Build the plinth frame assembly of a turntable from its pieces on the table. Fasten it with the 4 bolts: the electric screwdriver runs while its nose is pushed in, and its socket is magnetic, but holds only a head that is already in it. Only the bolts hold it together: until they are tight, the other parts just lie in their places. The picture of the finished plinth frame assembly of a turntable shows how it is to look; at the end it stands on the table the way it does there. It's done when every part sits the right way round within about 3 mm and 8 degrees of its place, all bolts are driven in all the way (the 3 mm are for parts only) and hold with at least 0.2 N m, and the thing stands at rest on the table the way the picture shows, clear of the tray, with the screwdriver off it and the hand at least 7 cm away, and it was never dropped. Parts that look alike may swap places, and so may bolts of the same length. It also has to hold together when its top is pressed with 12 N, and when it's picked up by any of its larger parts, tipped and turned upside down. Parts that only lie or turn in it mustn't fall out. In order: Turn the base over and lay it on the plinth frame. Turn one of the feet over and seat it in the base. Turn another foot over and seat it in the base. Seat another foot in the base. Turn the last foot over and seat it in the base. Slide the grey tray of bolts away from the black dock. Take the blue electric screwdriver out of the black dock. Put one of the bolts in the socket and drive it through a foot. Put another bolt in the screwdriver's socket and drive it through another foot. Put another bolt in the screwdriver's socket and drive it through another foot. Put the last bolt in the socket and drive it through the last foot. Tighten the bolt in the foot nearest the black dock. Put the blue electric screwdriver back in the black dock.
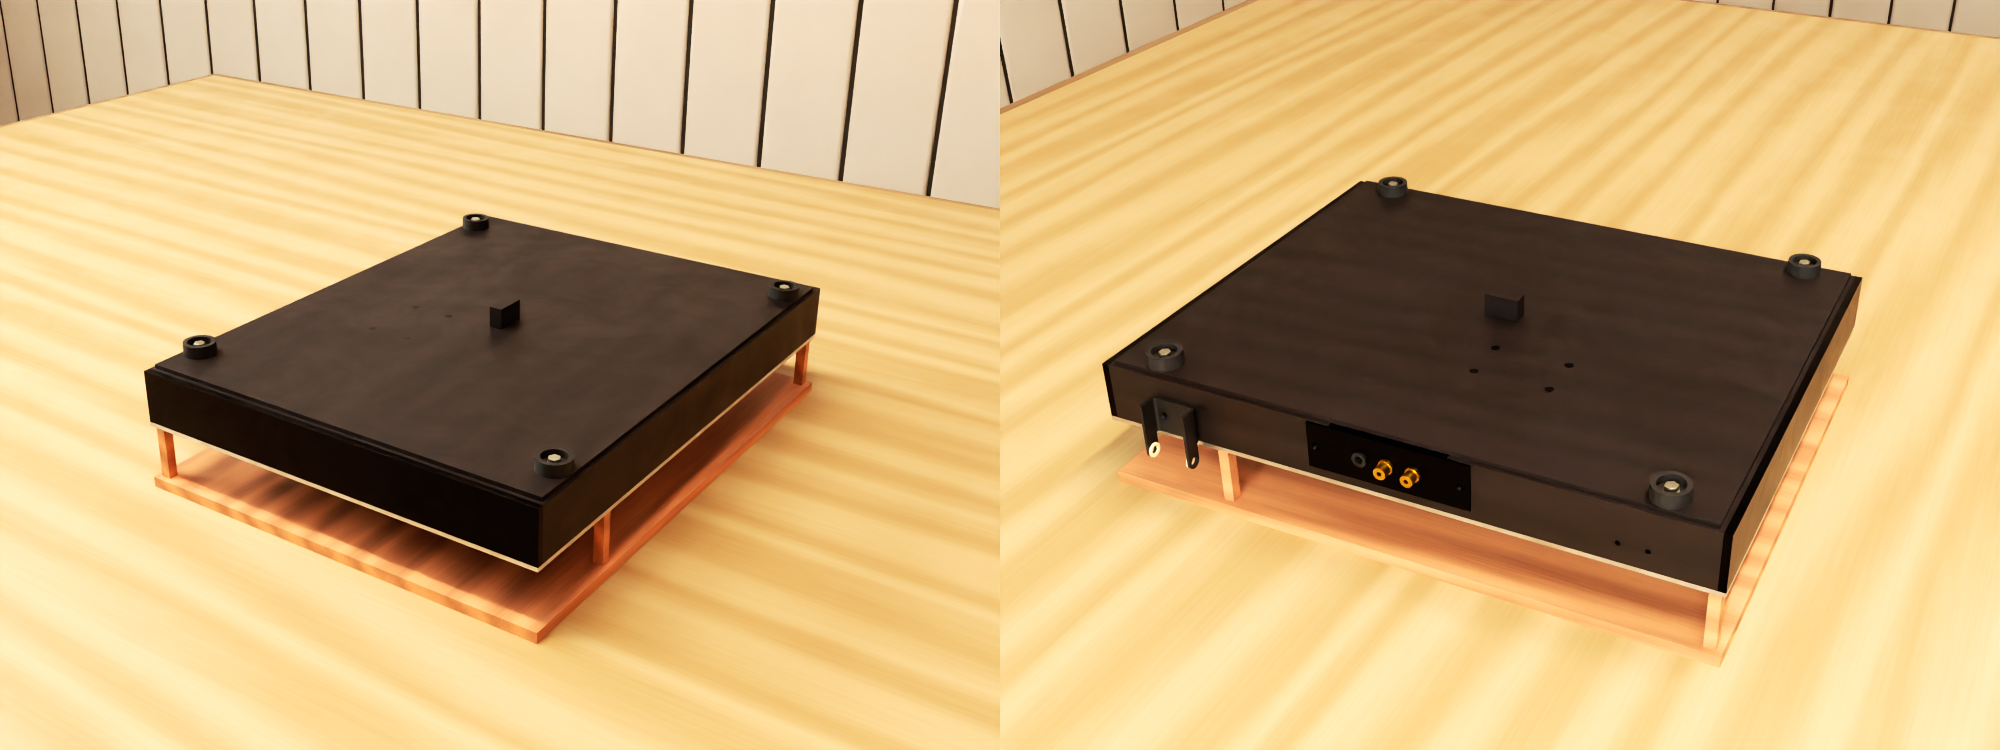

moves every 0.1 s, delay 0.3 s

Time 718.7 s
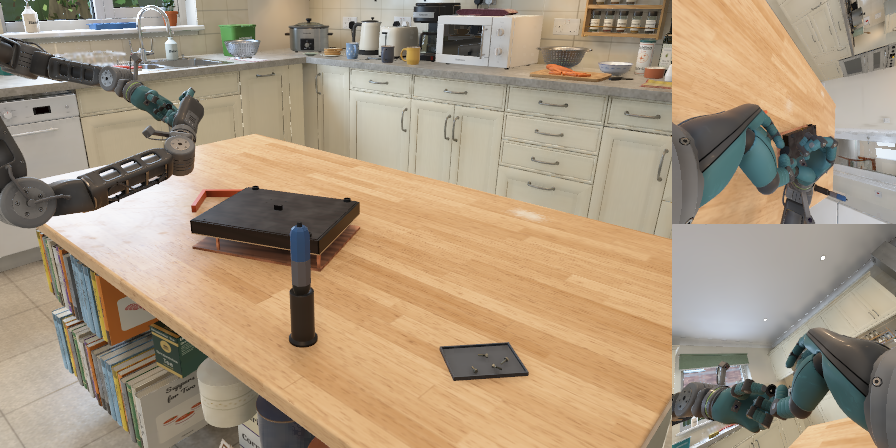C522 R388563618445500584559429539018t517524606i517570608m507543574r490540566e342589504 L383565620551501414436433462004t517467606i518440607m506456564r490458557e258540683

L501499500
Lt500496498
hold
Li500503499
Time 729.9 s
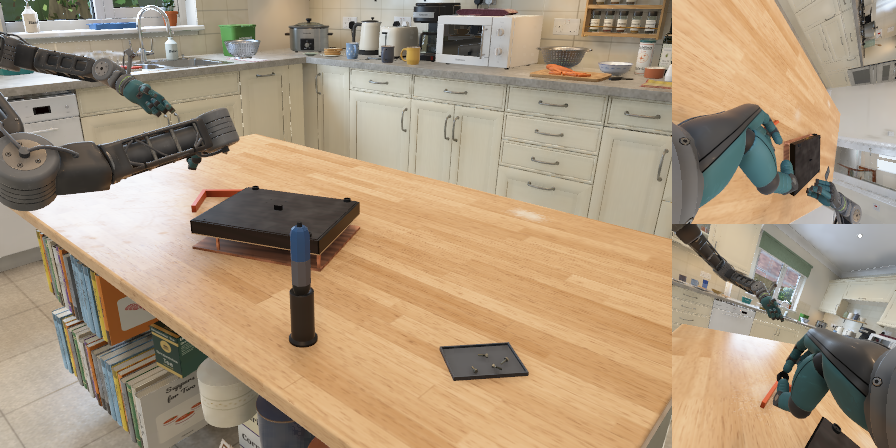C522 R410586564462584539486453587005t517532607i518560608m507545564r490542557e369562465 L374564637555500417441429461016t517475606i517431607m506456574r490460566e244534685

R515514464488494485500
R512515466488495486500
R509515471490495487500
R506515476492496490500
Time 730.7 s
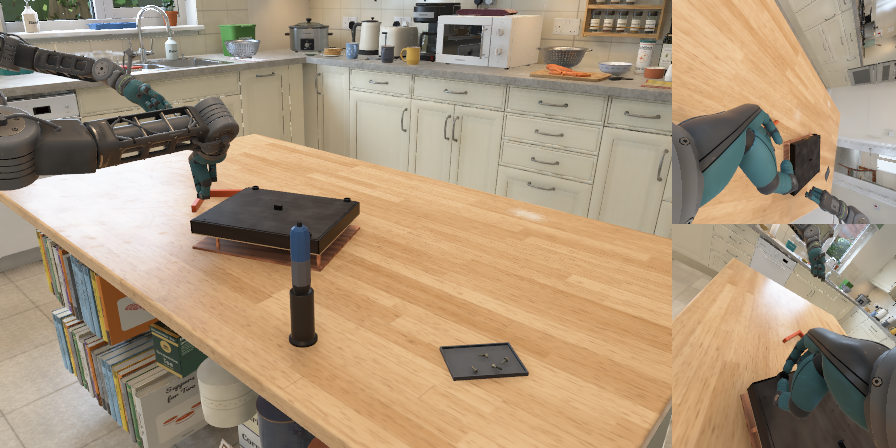C522 R422599535496600506461493592005t517532607i518560608m507545564r490542557e370549453 L374564637555500417441429461016t517475606i517431607m506456574r490460566e244534685

hold
hold
hold
hold
hold
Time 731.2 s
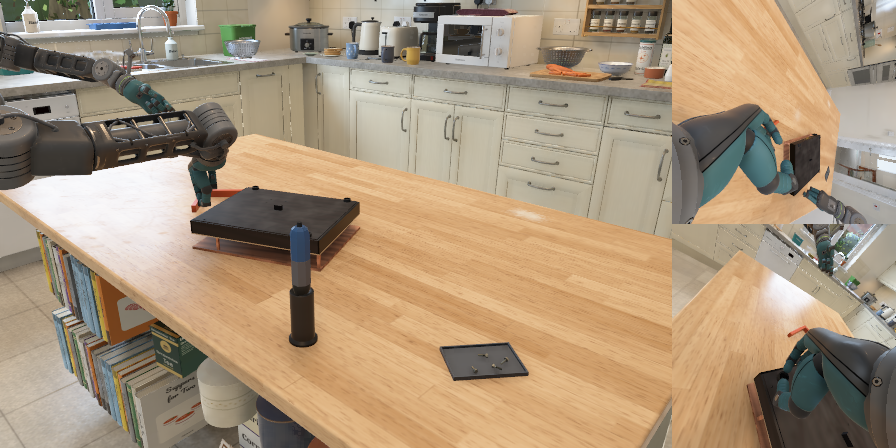C522 R422602533499600504459496591005t517532607i518560608m507545564r490542557e369548452 L374564637555500417441429461016t517475606i517431607m506456574r490460566e244534685

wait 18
R500502500
R501505500
R501508500
R501511500t500503498
R501513500
R501514500
R501511500
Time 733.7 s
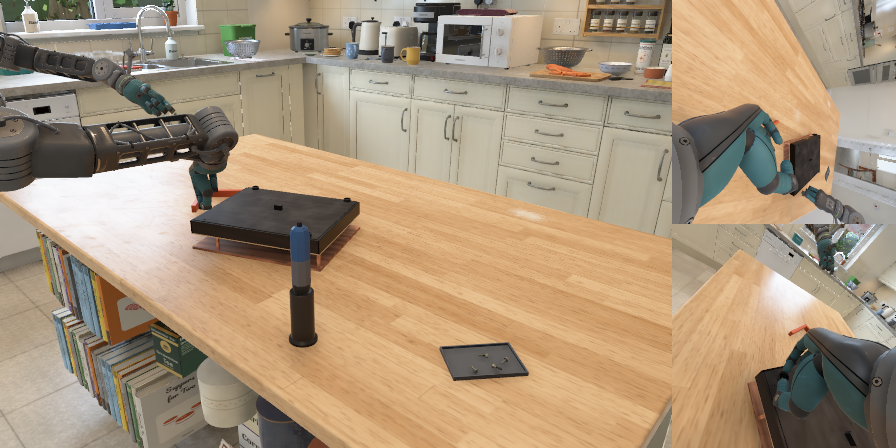C522 R422604533499600504459496591005t517532607i518560608m507545564r490542557e369549453 L374564637555500417441429461016t517475606i517431607m506456574r490460566e244534685

R500508500
R500504500
R500502500
hold
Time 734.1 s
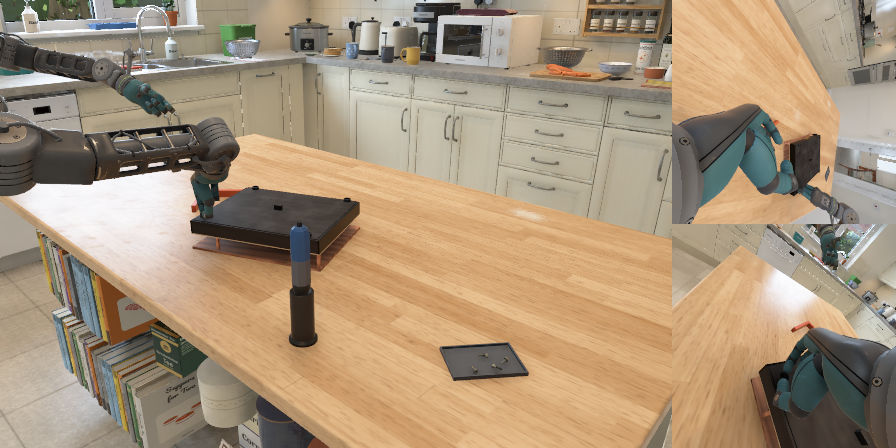C522 R423609533499600504459496591005t517533606i518560608m507545564r490542557e369552454 L374564637555500417441429461016t517475606i517431607m506456574r490460566e244534685

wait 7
R499501500
R499502500
R499503500
R500503500
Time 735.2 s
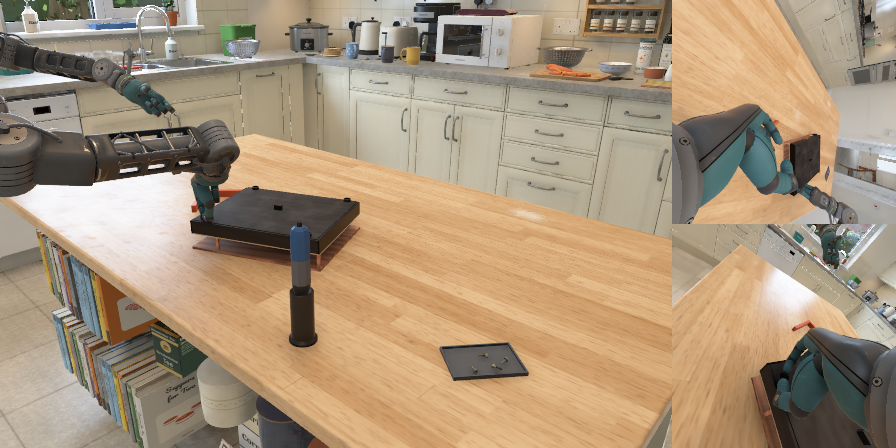C522 R423610533499600504459496591005t517533606i518560608m507545564r490542557e369552454 L374564637555500417441429461016t517475606i517431607m506456574r490460566e244534685

R500500500
R499499500
hold
hold
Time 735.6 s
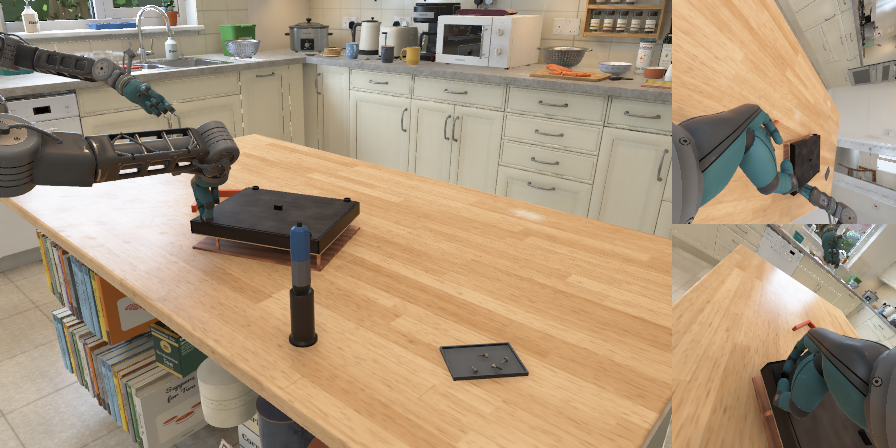C522 R423610533499600504459496591005t518533606i518560608m507545564r490542557e369552454 L374564637555500417441429461016t517475606i517431607m506456574r490460566e244534685

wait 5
Rt499501499i500497499
Rm500500501r500500501
Rt500500499m500499502r500500502
Ri500498499m500499503
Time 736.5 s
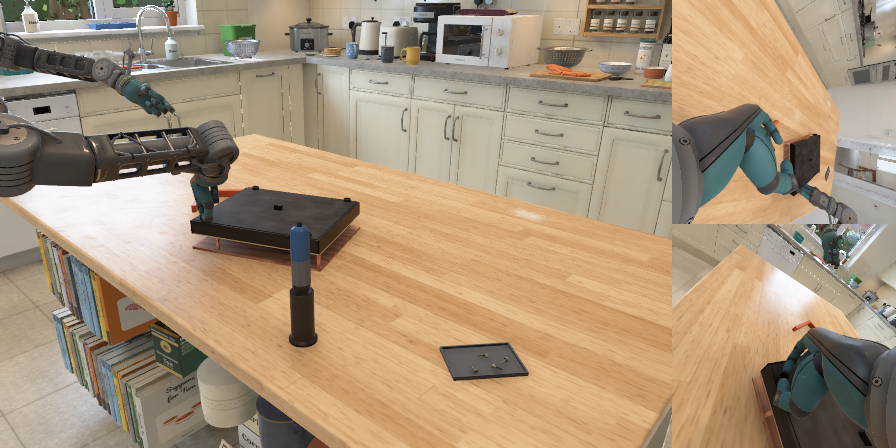C522 R423610533499600504459496591005t517533606i518560608m507545564r490542557e368552454 L374564637555500417441429461016t517475606i517431607m506456574r490460566e244534685

Rm500499503r500499502
Rm500500503r500499502
Rr500499502
Rm500500502r500500502
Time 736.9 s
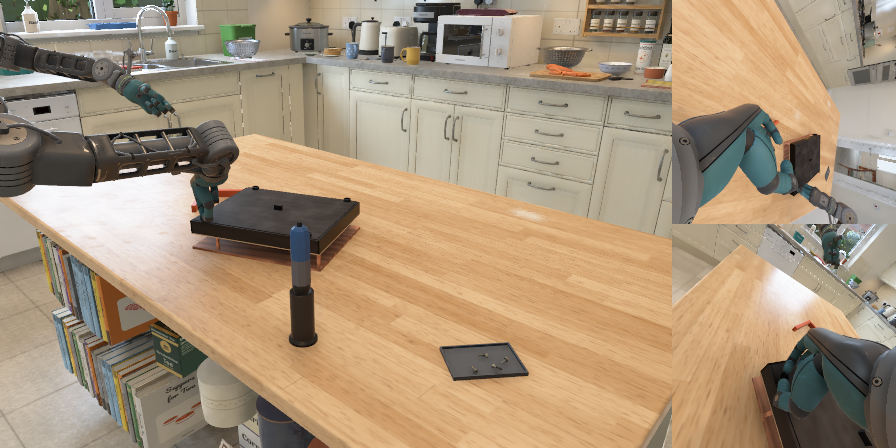C522 R423610533499600504459496591005t517532606i518560608m507544567r490542559e368552454 L374564637555500417441429461016t517475606i517431607m506456574r490460566e244534685

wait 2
Ri500499500
Ri500499500
Rt500498500i500502500
Rt500496501i500504500
